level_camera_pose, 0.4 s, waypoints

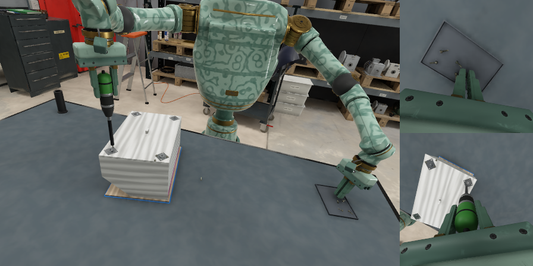R -229 231 566, 1 100 0, -81 0 -59, 34. L 567 550 585, -20 98 -5, -25 0 97, 6. Base. Camera 574, 5 51 86, 100 -10 0
R443558392501600500419500441034 L642638396480598495475500597006 B500500500

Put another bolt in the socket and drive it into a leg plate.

R443557392501600500419500441025 L642640396480598495475500597008
